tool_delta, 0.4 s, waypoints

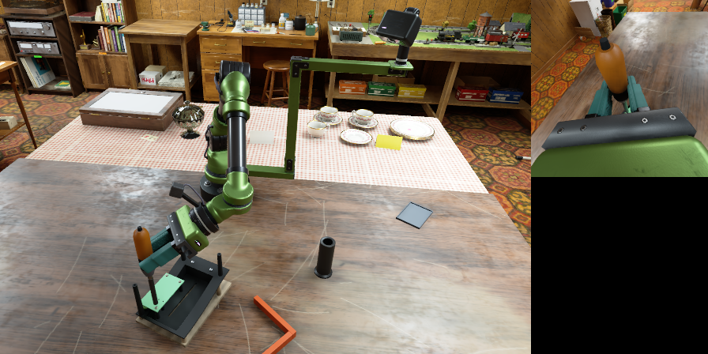R -225 547 532, -82 45 -36, -40 0 92, 30. Camera 1515, 1 55 84, 100 -2 0

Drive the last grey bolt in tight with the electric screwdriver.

R499500502500500500470
